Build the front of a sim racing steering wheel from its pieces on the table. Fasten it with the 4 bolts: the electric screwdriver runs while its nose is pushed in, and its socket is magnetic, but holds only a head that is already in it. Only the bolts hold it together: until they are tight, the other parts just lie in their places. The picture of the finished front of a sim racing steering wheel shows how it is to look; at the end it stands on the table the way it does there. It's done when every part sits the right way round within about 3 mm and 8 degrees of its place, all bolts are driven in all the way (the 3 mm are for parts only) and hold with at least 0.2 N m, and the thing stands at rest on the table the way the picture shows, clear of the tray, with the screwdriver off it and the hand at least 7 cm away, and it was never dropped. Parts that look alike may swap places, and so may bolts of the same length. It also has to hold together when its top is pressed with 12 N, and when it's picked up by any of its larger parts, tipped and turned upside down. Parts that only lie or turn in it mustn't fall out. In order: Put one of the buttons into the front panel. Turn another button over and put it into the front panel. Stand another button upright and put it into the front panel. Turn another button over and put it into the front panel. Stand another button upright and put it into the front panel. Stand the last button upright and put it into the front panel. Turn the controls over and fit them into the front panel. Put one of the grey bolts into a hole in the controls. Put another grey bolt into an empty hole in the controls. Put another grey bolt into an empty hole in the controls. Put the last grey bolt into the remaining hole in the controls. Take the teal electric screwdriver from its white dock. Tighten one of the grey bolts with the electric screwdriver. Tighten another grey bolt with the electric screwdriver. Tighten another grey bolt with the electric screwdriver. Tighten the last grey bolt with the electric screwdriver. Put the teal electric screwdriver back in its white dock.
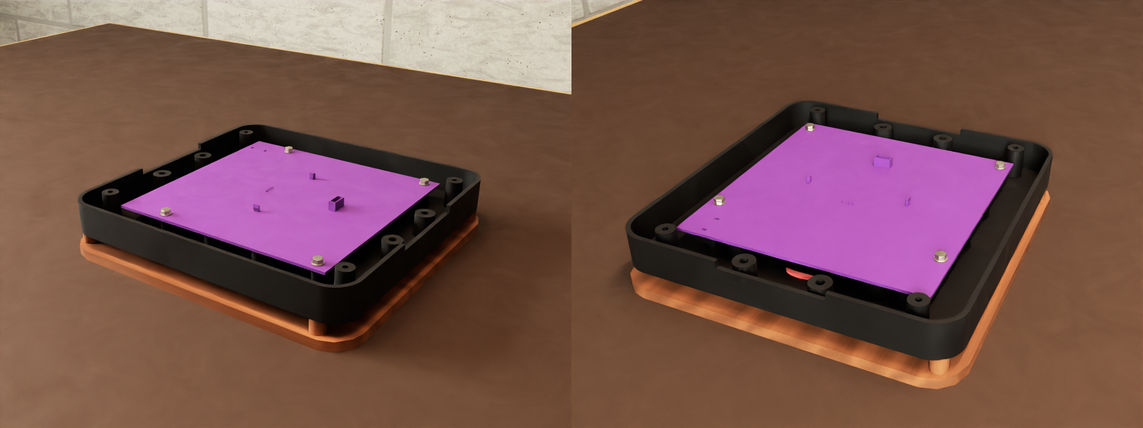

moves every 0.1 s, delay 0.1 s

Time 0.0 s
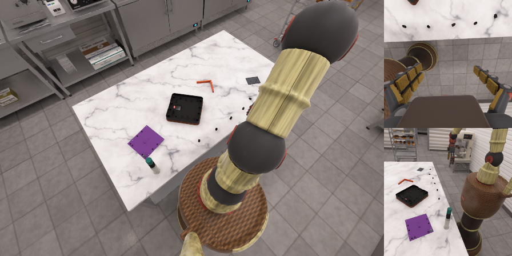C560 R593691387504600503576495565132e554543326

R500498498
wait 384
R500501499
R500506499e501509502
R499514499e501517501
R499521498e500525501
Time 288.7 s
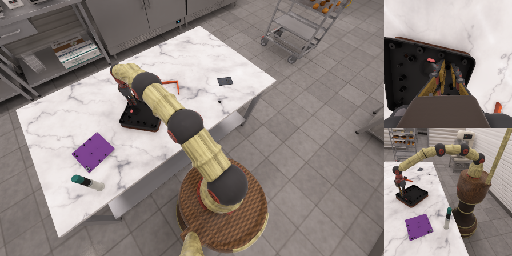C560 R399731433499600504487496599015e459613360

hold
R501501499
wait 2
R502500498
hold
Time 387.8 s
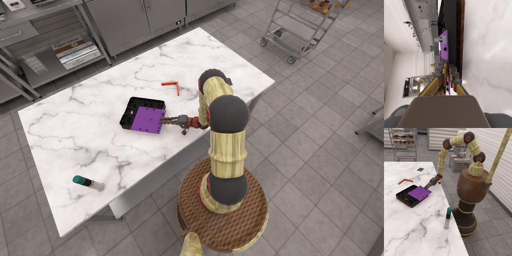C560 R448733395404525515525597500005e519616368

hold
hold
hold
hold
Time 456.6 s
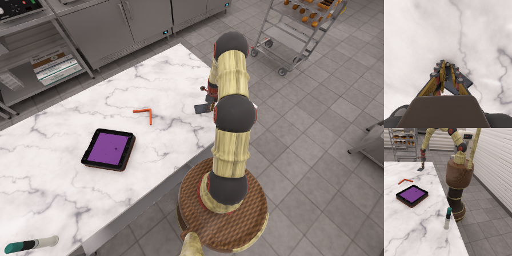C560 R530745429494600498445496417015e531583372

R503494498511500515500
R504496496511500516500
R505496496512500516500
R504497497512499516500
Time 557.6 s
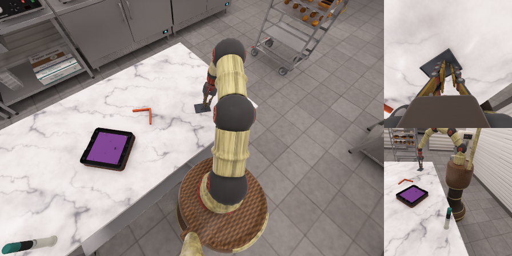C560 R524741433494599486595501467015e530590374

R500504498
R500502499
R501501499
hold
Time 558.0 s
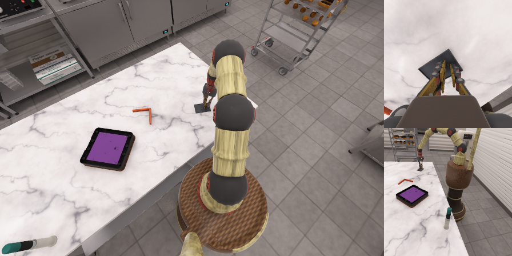C560 R524743432494599486595501467010e530592374

hold
R500498498
R500498498500500500497
hold
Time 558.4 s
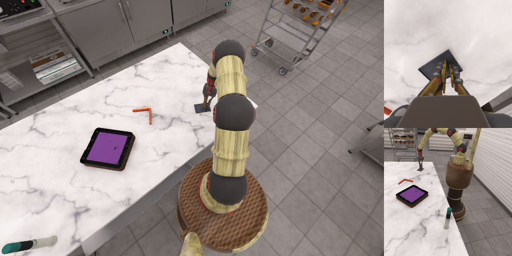C560 R524743432494599486595501467009e530592375

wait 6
R499495499501500500500
R500492501502502499500
R502488505503506497500
R504488509505510495500
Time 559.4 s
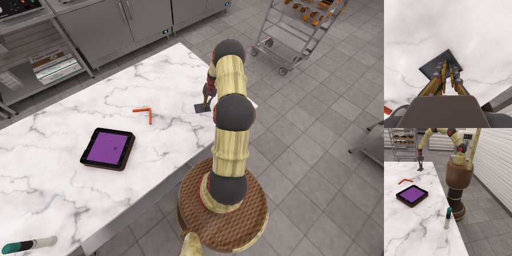C560 R524742433494599487594501467008e530591374

R505489515507514493500
R506494516507515493500
R505499515507514493500
R504503511506511495500
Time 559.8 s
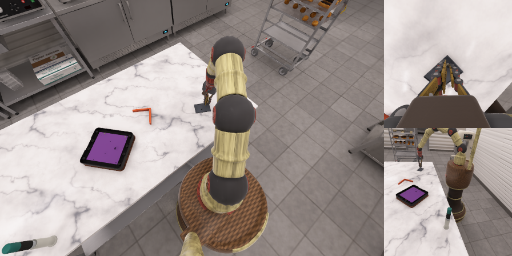C560 R526739439501600496587497451008e528588373

R502505505504506497500
R502503502
R501501499
hold
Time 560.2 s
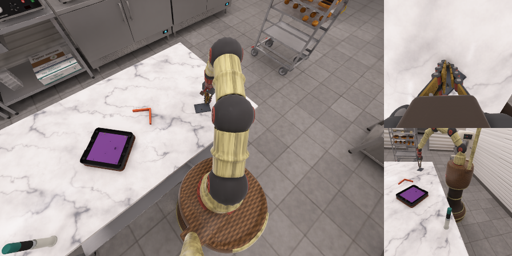C560 R527741442506600501581496442008e527589373

hold
hold
R500498499500501500500
hold
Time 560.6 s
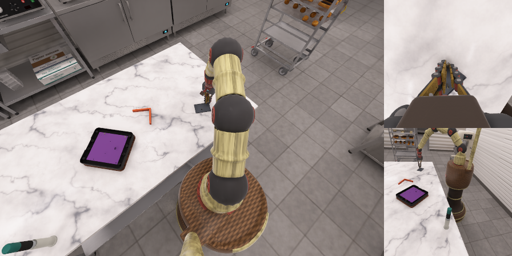C560 R528741442506600501581496442008e527589373

hold
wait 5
R500500498
R500502497
R500502497
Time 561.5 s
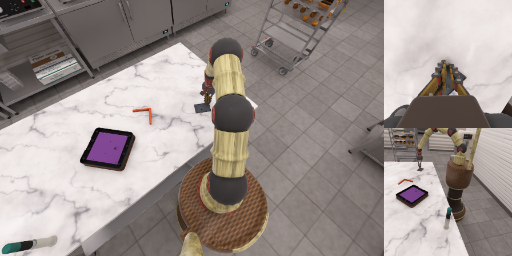C560 R528742442506600501581496441008e527589373

R500501498
R500500498
hold
hold
hold
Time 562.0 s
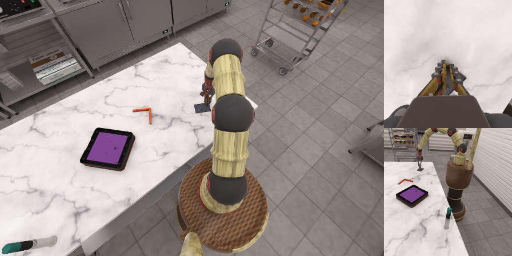C560 R528743442506600501581496441008e527590373

hold
hold
R499499499500500500506
hold
hold
R500499498
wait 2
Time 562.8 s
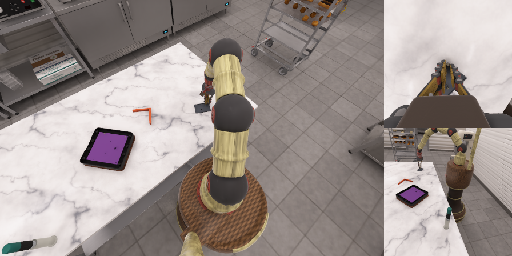C560 R528743442506600501581496441014e527590373

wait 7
R500498499
R500497499498499502500
R500496499494499504500
R501495500490500507500
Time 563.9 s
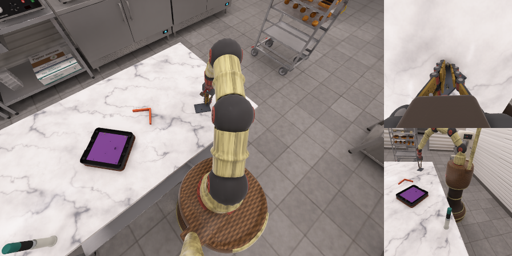C560 R528743442505600500581496442015e528590374

R501494501487499510500
R501495500485499512500
R501495501484499512500
R502496501484499512500
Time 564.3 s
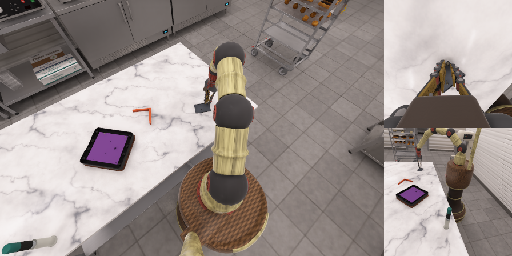C560 R528741442495599486582496443015e532597378

R502497502484499513500
R503499501484499513500
R502499502484499512500
R502499501485499510500
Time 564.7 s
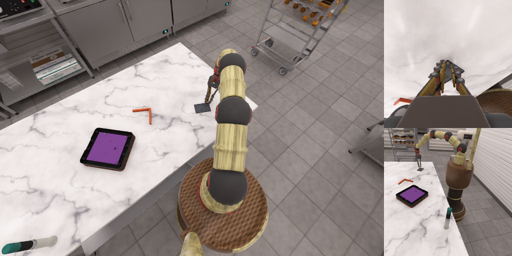C560 R528740442478590462584498446015e539614384

R501498501488499508500
R501498499492499506500
R500498498496500504500
hold
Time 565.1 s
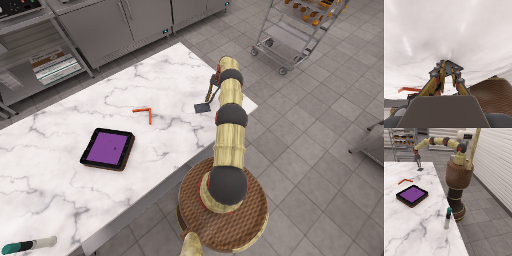C560 R528740443469579447585498447015e542635387

hold
hold
R500498498
hold
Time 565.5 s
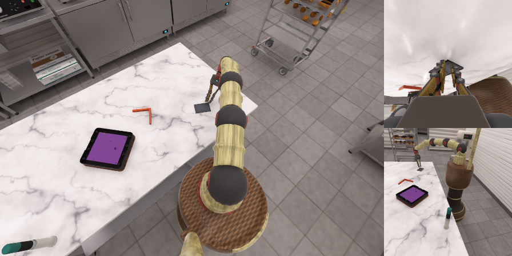C560 R528739443467577446585499447015e542637388

hold
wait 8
R500499498
R500500498
R500502498
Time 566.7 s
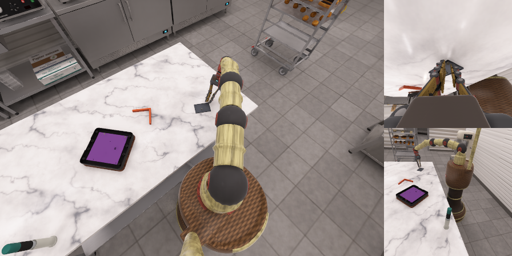C560 R529740443467577446585499447015e542638388

R499501498500500500492
R499501497
hold
hold
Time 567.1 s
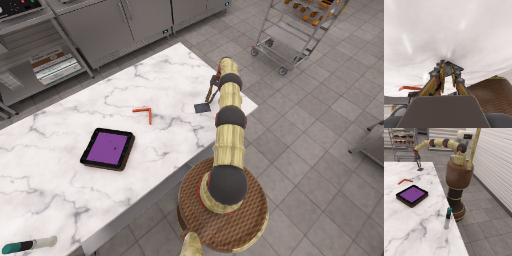C560 R528741443467577446585499447014e542640388

hold
hold
hold
R500499497500500499497
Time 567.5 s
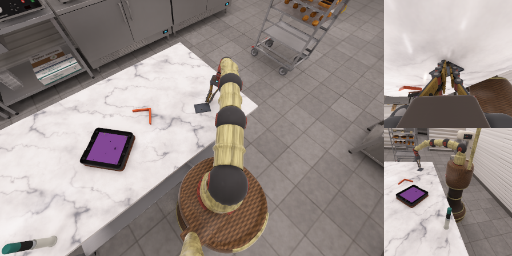C560 R528741443467577446585499447008e543640388

hold
hold
R500499497500500500500
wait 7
R500496497
